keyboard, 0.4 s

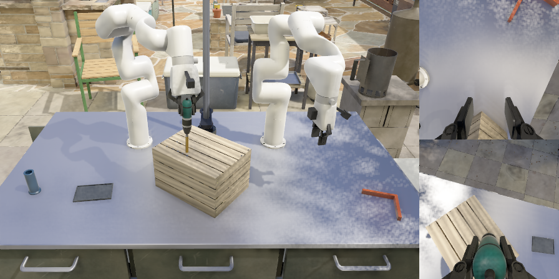R -79 591 1140, 8 89 -45, -96 -5 -27, 34. L 419 727 1183, 0 100 0, 18 0 -98, 50. Camera 976, 0 53 85, 100 0 0

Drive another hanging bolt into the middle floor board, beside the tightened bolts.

R> d9 f13 w9 k3 j2 x34
